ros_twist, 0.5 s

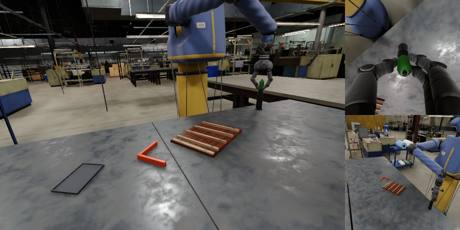R 498 240 170, 2 -2 -100, 63 78 0, 17, tips 0 -20 176, 15 21 178, -15 17 177. Base. Camera 1408 -690 374, -91 27 -31, 30 95 -6

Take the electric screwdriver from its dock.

twist: {linear: {x: -0.001, y: 0.002, z: 0.067}, angular: {x: 0.00, y: 0.00, z: 0.00}}
gripper: {position: 0.002}
thumb: {thumb_x: 0.000, thumb_y: 0.000, thumb_z: 0.000}
index: {index_x: 0.000, index_y: 0.000, index_z: 0.000}
middle: {middle_x: 0.000, middle_y: 0.000, middle_z: 0.000}
cmd_vel: {linear: {x: 0.000, y: 0.000}, angular: {z: 0.000}}
